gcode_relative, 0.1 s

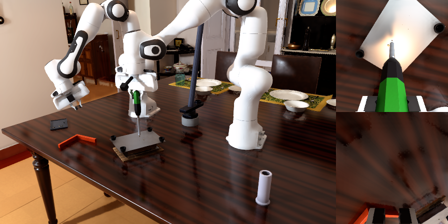R 411 -497 124, -24 38 -89, -75 51 42, 14. L 415 -5 270, 2 1 -100, 23 -97 -1, 28. Camera 1250 854 632, -73 -59 -35, -63 78 -2

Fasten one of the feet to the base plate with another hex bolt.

T1 G91 G1 X4.7 Y-8.2 Z-2.8 A-1.1 B-2.5 C5.6 S13.9
T2 G91 G1 X0.0 Y-0.1 Z0.0 A0.0 B0.0 C0.0 S0.0
